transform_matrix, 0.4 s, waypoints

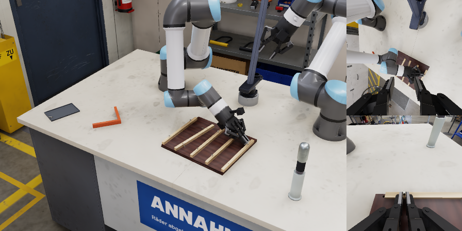R 365 135 46, 8 77 -63, 100 -10 0, 6. L 209 143 386, 13 -48 -87, -23 84 -50, 42. Camera 1658 631 1026, -71 -46 -54, -54 84 -2
right matrix: 0.060 0.995 0.077 0.365 0.625 -0.097 0.775 0.135 0.779 0.001 -0.628 0.046; gripper: 0.006
left matrix: -0.966 -0.226 0.127 0.209 -0.260 0.836 -0.484 0.143 0.003 -0.500 -0.866 0.386; gripper: 0.042

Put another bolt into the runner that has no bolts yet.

right gripper: 0.020
